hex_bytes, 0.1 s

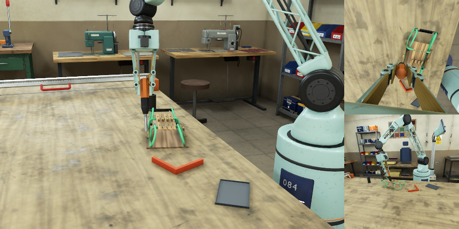R -109 341 1426, 3 97 -26, 99 1 14, 33. Base. Camera 547, 0 30 95, 100 -1 0

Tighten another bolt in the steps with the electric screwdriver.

7ED80A81B800800800FF7800800800
